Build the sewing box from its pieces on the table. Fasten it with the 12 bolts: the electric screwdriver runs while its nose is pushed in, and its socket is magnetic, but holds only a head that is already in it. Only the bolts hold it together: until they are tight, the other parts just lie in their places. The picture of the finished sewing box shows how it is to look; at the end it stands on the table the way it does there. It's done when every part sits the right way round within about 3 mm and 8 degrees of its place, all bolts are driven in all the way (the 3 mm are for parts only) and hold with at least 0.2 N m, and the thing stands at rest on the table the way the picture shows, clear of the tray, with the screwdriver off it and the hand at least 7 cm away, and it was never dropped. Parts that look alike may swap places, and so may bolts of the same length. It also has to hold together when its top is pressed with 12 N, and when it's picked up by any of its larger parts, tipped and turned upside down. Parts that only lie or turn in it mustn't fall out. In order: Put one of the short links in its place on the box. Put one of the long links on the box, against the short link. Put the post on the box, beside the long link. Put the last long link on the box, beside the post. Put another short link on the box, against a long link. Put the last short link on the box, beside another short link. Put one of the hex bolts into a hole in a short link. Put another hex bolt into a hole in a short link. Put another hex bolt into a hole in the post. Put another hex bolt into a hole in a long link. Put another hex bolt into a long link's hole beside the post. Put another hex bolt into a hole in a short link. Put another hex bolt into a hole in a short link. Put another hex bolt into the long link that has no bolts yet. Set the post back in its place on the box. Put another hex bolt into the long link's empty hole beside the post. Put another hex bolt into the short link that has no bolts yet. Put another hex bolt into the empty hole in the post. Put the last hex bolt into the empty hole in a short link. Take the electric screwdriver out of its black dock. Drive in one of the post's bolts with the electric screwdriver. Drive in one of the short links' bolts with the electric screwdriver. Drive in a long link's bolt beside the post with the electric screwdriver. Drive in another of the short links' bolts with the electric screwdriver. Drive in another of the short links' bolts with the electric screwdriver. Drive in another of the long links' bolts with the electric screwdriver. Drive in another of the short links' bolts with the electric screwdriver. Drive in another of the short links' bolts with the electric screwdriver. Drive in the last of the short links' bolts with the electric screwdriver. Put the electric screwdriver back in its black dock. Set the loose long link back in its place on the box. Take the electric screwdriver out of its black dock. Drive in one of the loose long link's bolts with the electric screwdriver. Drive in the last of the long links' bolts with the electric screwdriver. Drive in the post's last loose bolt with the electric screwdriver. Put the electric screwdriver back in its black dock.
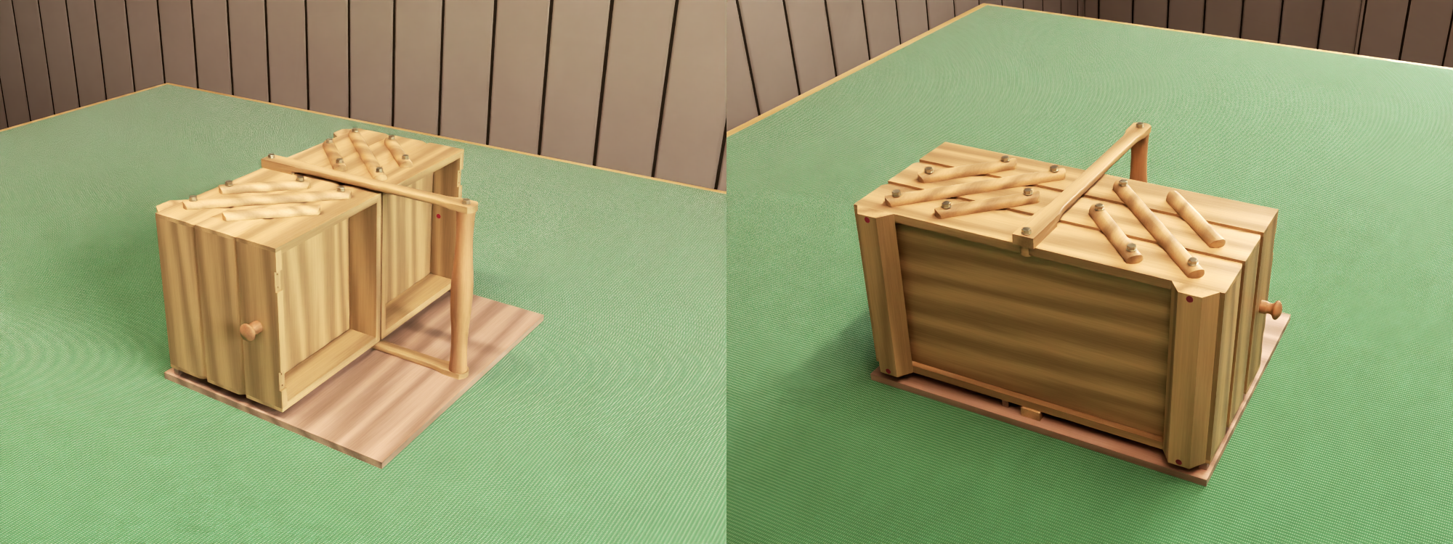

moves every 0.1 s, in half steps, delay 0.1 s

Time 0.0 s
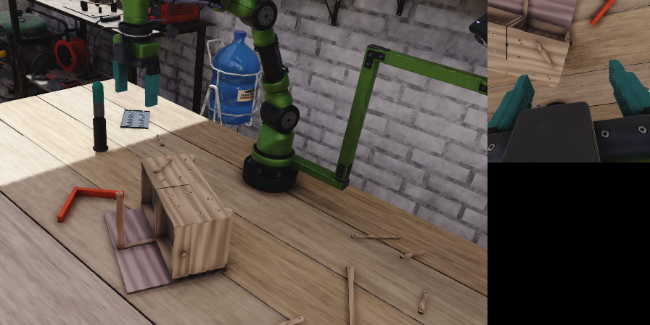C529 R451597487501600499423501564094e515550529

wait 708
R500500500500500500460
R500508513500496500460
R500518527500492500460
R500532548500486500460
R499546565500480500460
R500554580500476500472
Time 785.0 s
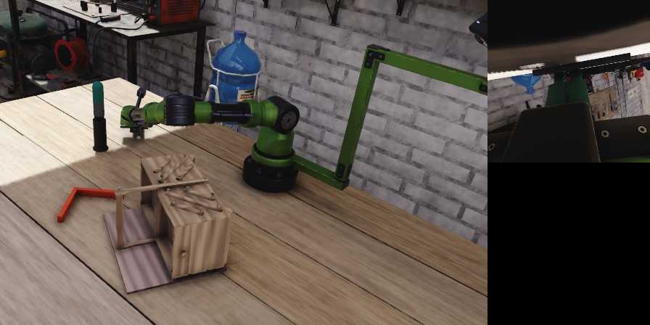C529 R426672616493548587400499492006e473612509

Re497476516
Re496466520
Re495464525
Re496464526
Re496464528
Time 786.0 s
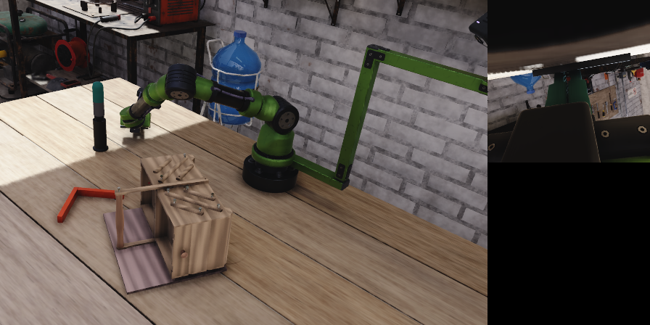C529 R426672616493548588400499492006e472596520

Re499464551
Re500466554
Re501468558
R500506500497498499500e503470562
Re505474563
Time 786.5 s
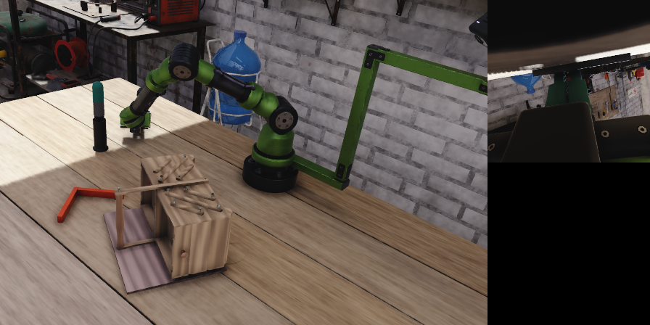C529 R426672616493548588400499492006e472587533

Re506478565
Re506484559
hold
hold
hold
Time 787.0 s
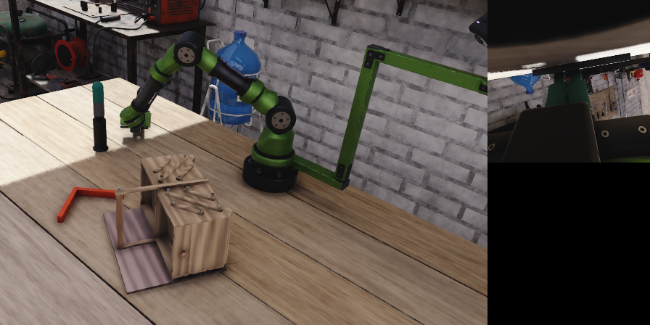C529 R426672616493548587400499492006e474582546

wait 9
R499496498
R499480496
R501460483495502506500
R508452460487508512500
R514452437478510517500e551434501
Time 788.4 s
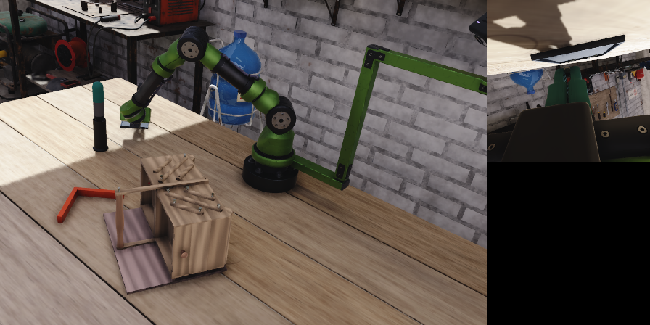C529 R427666613492550586400496493006e476578546

R519454427475512520500
R522458422473514521500
R520462416471516522500
R521462412471516520500
R523458407471514520500
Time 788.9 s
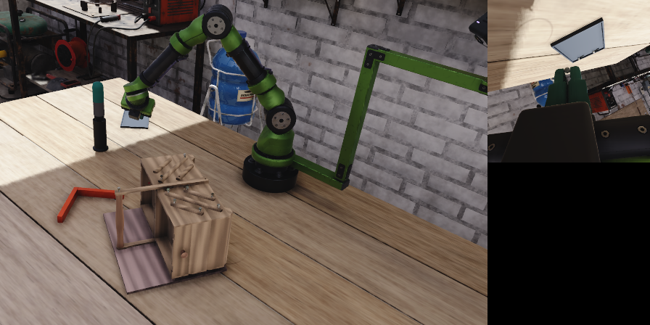C529 R432655593490568573403477508006e491562545

R525454406470514518500
R528454409469514516500
R528452408469514514500
R528450403469512514500
R528450403468512512500
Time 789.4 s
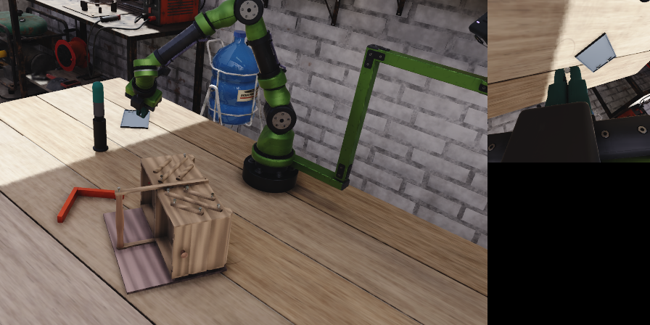C529 R439642568486584553409467527006e509551544

R529452405469512510500
R528452403469512510500
R528450401471510509500
R527448406471510507500
R530446407470508505500
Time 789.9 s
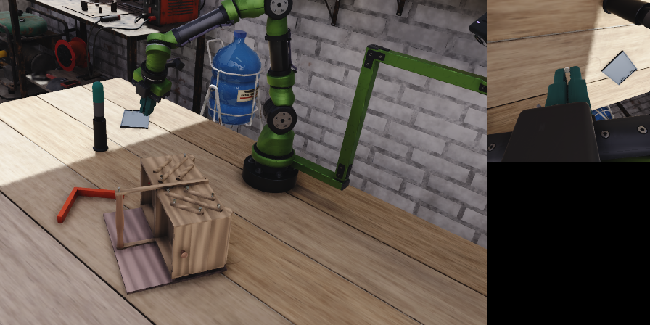C529 R446629542481593530416468544006e525545543

R532450406471508503500
R533456406473506502500
R535462405473506502500
R539466402473506502500
R542476401473506500500
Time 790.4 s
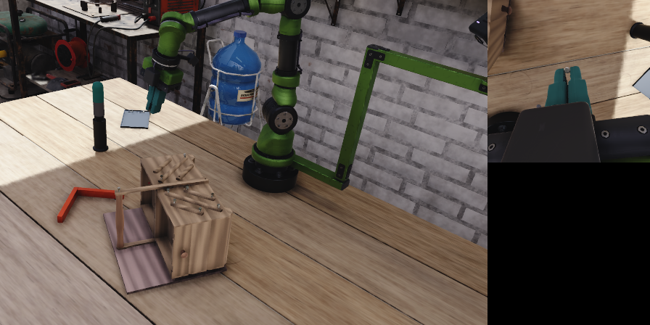C529 R456617517479598507420479557006e536544544

R547488402473504500500
R549504403475504501500
R552520404475504501500
R554532410477502501500
R554538418479500500500
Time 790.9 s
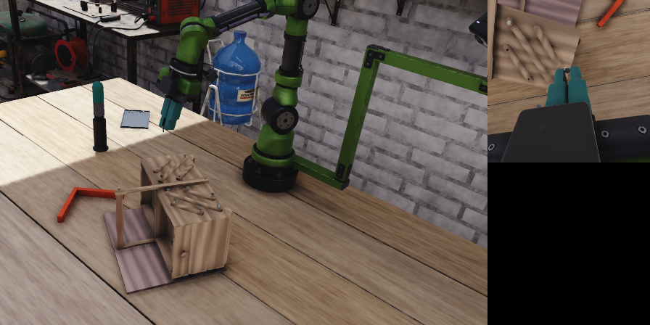C529 R469617491478597486423492563006e542544544

R551538430483500499500
R542534441485500500500
R532530454489500499500
R520532469494500500500
R509532481
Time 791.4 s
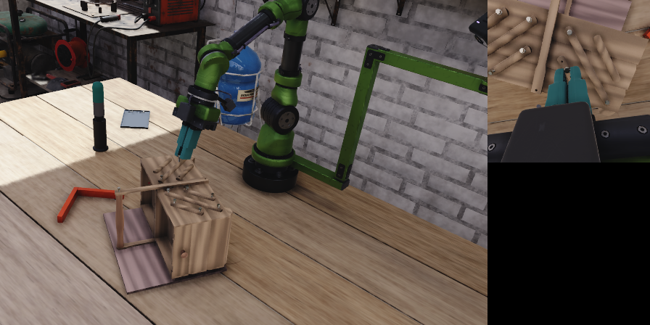C529 R480627475478594474423500564006e542544544

R501530491498500501500
R499520498
R500510500
hold
hold
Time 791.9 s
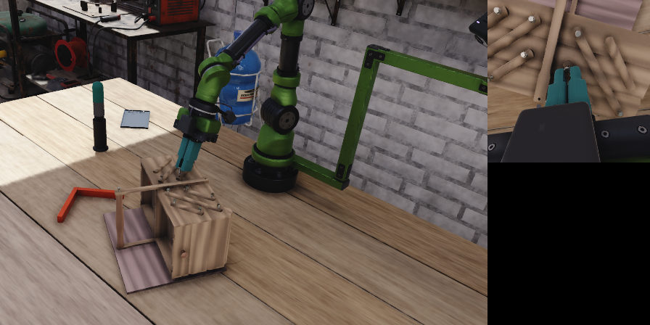C529 R480632473478594472423501564006e538544542

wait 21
R500502500
R499504498
R499506498
R500506500
hold
R500504500
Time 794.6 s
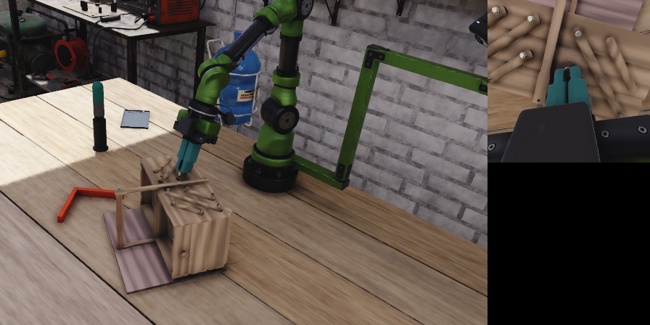C529 R480633473478594473423501564006e538544542

hold
R500504500
hold
R500502500
R500502500
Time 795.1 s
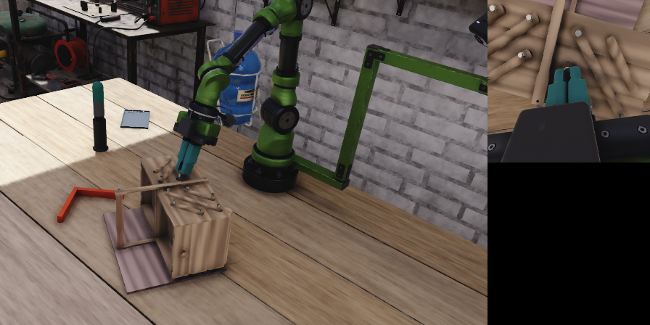C529 R480634473478594473423501564006e537544541

R500504500
hold
R500506500
hold
hold
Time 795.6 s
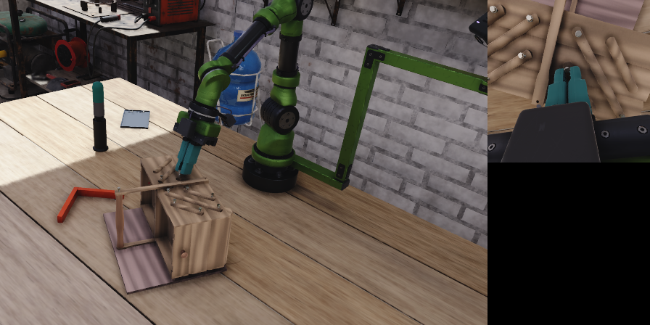C529 R480634473478593472423501564006e537544541

hold
hold
hold
hold
hold
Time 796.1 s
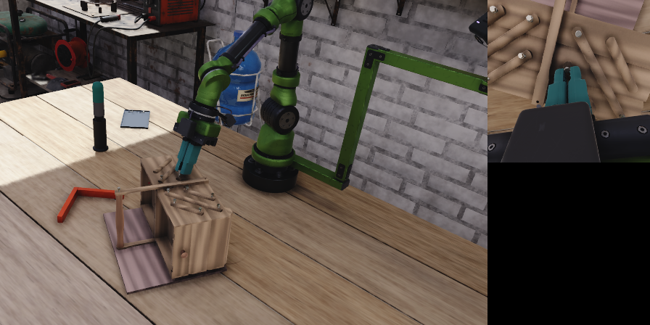C529 R480634473478593472423501564006e538544541

hold
hold
hold
hold
hold
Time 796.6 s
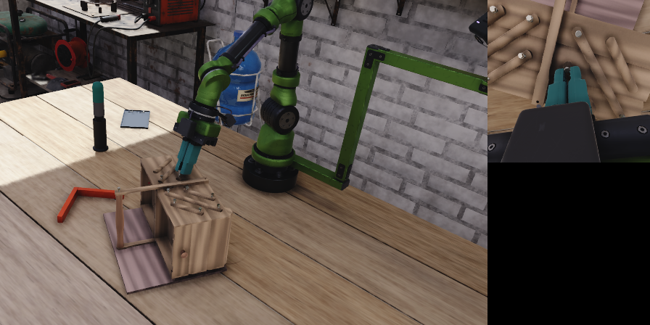C529 R480634473478593472423501564006e538544541

hold
hold
hold
hold
hold
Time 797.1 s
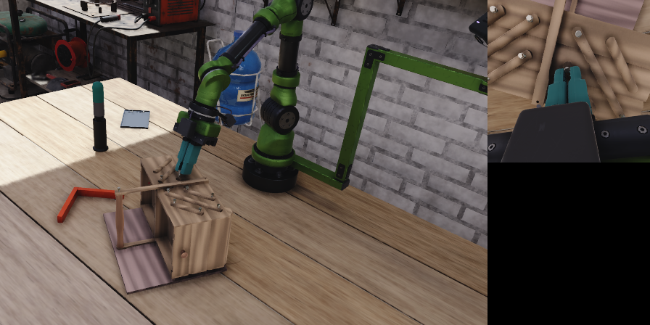C529 R480634473478593472423501564006e538544541

R500504500
R500500500
R500498500
hold
R500500500
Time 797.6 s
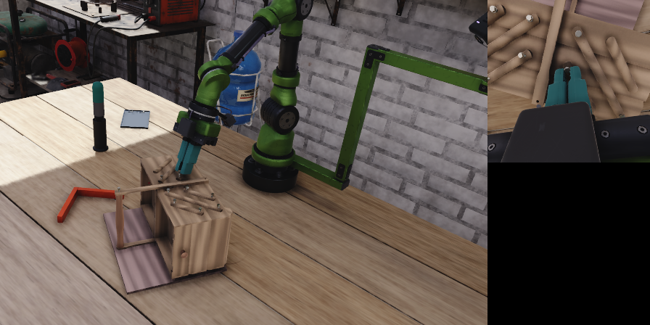C529 R480634473478594473423501564006e537544541

R500502500
R501502502
R499502503
hold
R500502500
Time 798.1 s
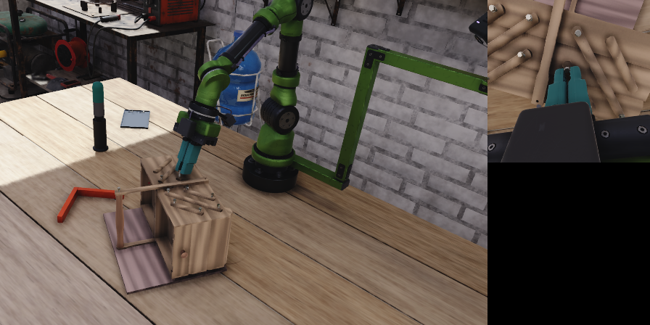C529 R480634473478594473423501564006e537544541

hold
R499502498
R499502498
hold
hold
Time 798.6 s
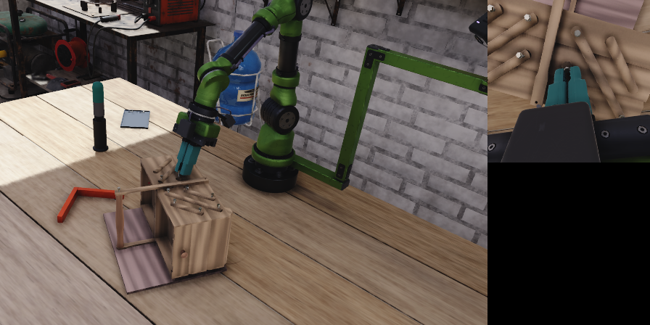C529 R480635473478594473423501564006e537544541

hold
hold
hold
hold
hold
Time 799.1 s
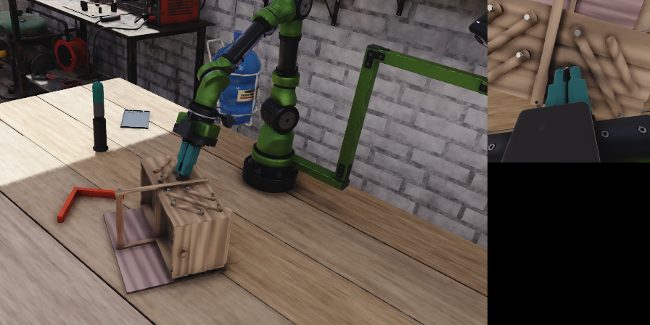C529 R480635473478594473423501564006e537544541

R500500500500500500514
R500500500500500500508
hold
hold
R500500500
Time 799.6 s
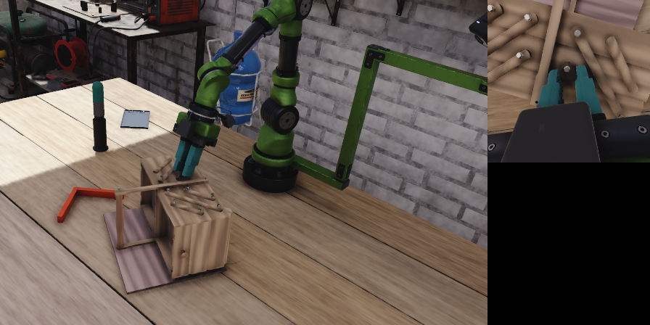C529 R480635473478594473423501564020e537544541

hold
hold
hold
hold
hold
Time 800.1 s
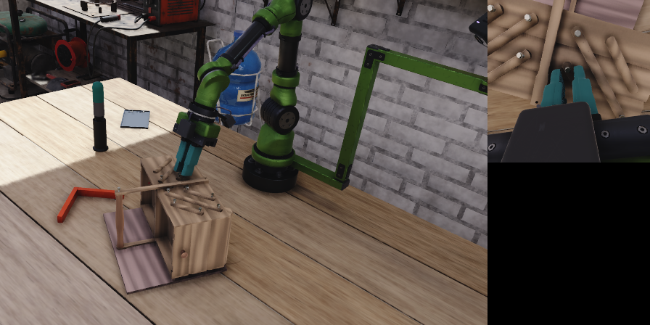C529 R480635473478594473423501564014e537544541

hold
hold
hold
hold
hold
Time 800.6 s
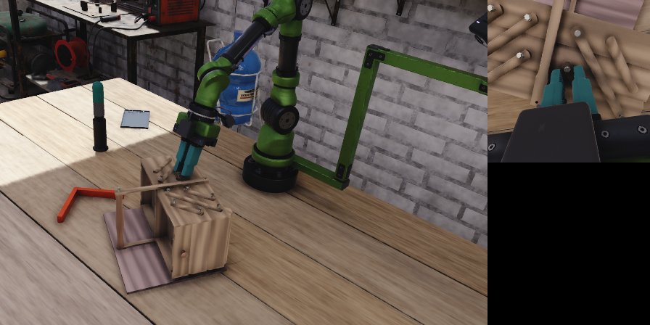C529 R480635473478594473423501564014e537544541

hold
hold
hold
hold
hold
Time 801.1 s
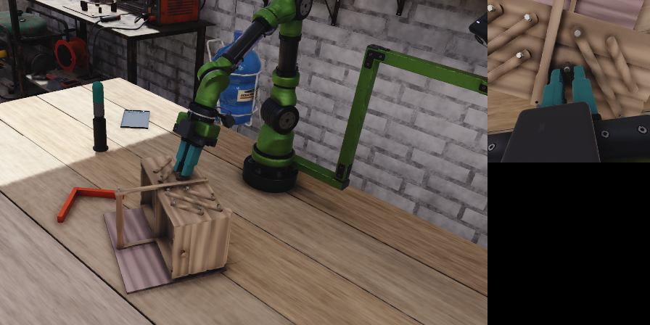C529 R480635473478594473423501564014e537544541

hold
hold
hold
hold
hold
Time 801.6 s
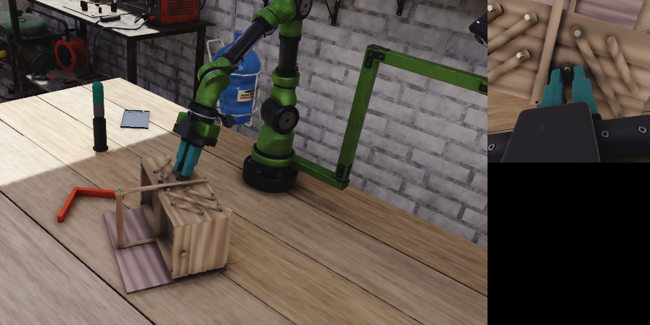C529 R480635473478594473423501564014e537544541

hold
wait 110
R500490500
R500474500
R494464508499508496515
R488466521496518489500
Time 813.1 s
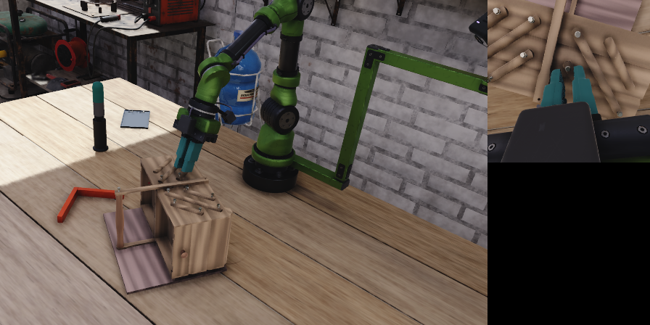C529 R480631473478594473423501564014e538544542

R480472531495526485500
R475478535495530483500
R471480536495532483500
R473482536495532483500
R475484535495532483500
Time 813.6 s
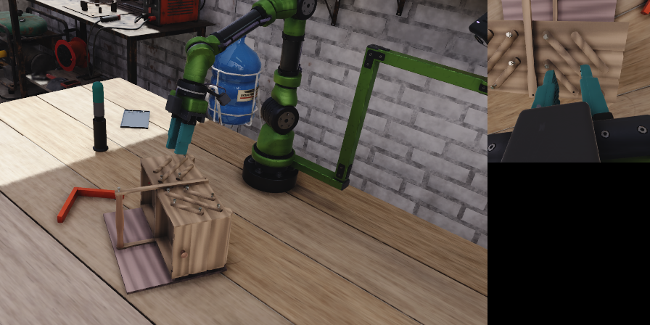C529 R474624482485595473443514581029e540544543

R475484535495532483500
R475482535495534483500
R478482536497534482500
R478484538497532482500
R478486538497532484500
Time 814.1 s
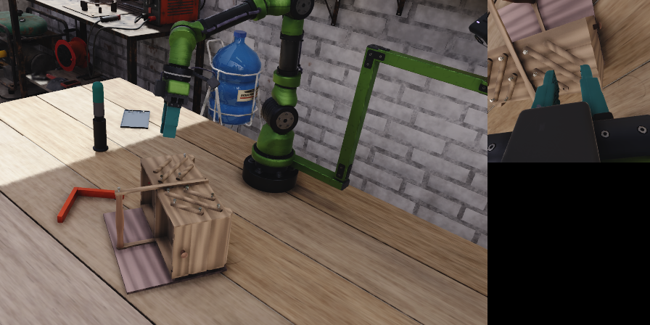C529 R468619491492596472474525593029e538544544

R477488541497534484500
R480490542497534484500
R482492543498534486500
R483494541498534486500
R481496541498534486500
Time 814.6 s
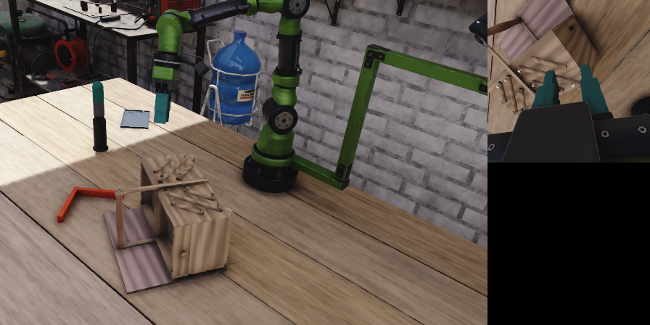C529 R462616502497596471508529595029e536544544

R481500541495534485500
R483502541493534485500
R483502541494534487500
R484502543496534487500
R484504543494534487500
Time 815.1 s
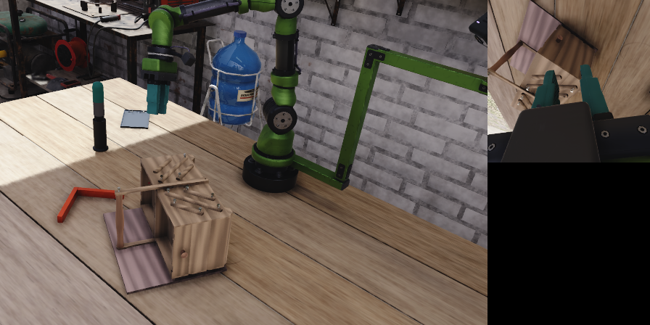C529 R458616513500594467541530586029e533544545

R484508543494534487500
R484510543494534487500
R482512543493534490500
R483514541493534490500
R484516543493534490500
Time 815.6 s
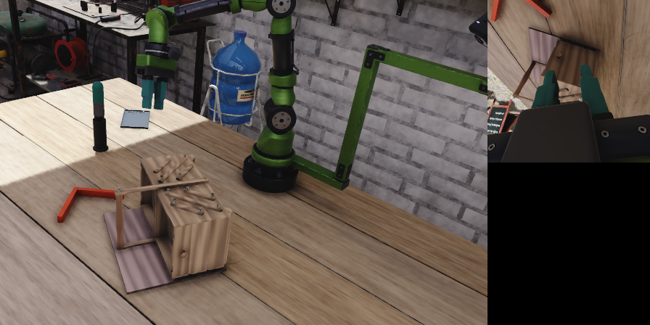C529 R453619525499592461569529566029e529545546

R486516544490534488500
R486518544490534488500
R485518547493534490500
R483520547493536492500
R484522549493536492500
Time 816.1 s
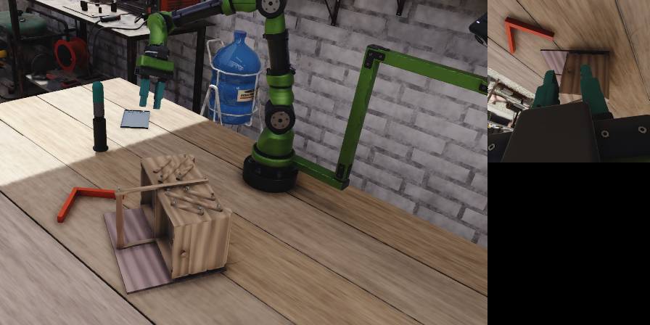C529 R449623536495589455589525539029e524546548

R484522551495534489500
R484520551495534489500e475506501
R484520551495536491500
R484522551496536493500
R484524555494536494500e471510503
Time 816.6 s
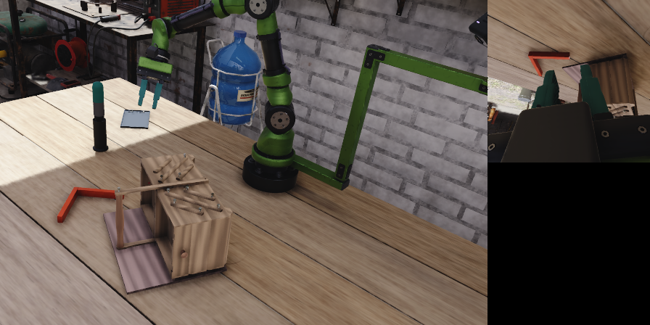C529 R445629550487587453598518506029e518547549

R483524553494536494500
R483524553494536494500
R484526557496536493500e468514506
R484526557494536494500
R482526558494536495500
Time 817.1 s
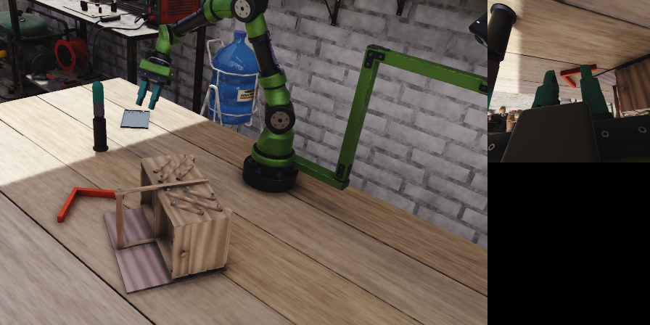C529 R440636565477586454596511473029e510550551

R482526564494538495500e462520506
R480524565497536497500
R480526565497536497500e458524507
R481528567495538497500e454530506
R481530567495538497500e452534507
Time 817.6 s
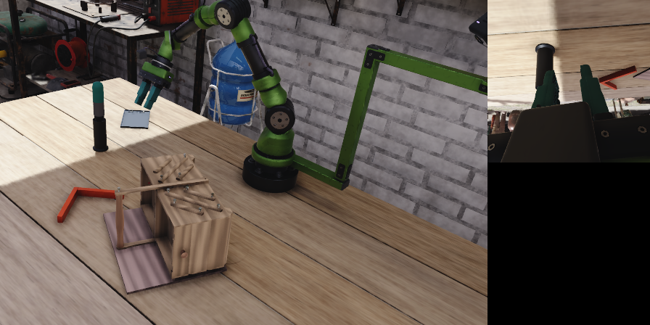C529 R435643582466585459581505442029e500556553

R480530571496536499500e450538507
R481530575496536501500e451542511
R480530576498538501500e451546511
R480530577498538501500e452550513
R481532581497538503500e450560514
